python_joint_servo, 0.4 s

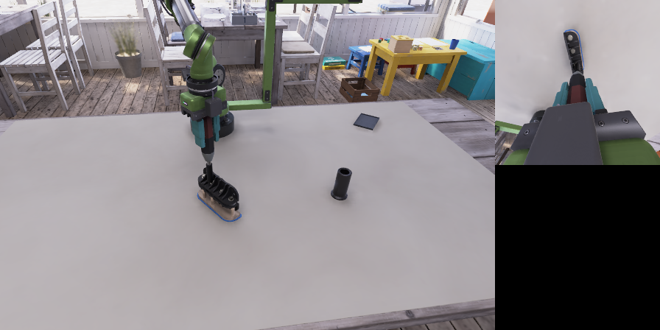R joints 43 25 53 92 -46 87 -47, 420 -20 210, 0 0 -100, 57 -82 0, 32. Camera 1067 -12 604, -80 11 -60, 13 99 1
arm.servo_j([0.748, 0.432, 0.926, 1.606, -0.803, 1.526, -0.818])
arm.gripper.move(0.032)

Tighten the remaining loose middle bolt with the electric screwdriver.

arm.servo_j([0.744, 0.428, 0.928, 1.622, -0.796, 1.512, -0.802])
arm.gripper.move(0.000)
